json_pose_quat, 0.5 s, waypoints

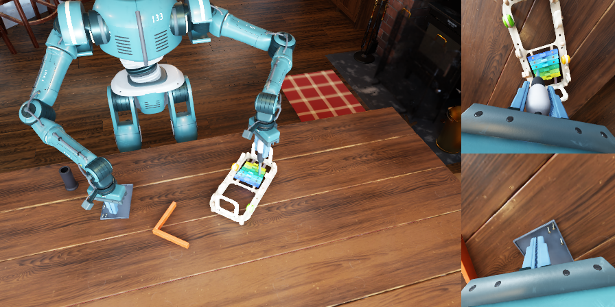R 509 -197 28, 0 0 -100, -44 -90 0, 2. L 489 334 167, 0 1 -100, -95 -31 0, 34. Base. Camera 1309 -23 1074, -66 20 -72, 26 96 2
{"right": {"position": [0.509, -0.197, 0.028], "rotation": [0.000, 0.974, -0.227, 0.000], "gripper": 0.002}, "left": {"position": [0.489, 0.334, 0.167], "rotation": [0.004, -0.809, 0.588, 0.004], "gripper": 0.034}, "base": [0.000, 0.000, 0.000]}

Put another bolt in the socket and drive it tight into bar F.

{"right": {"gripper": 0.000}, "left": {"position": [0.489, 0.334, 0.168], "rotation": [0.004, -0.809, 0.588, 0.003], "gripper": 0.000}}
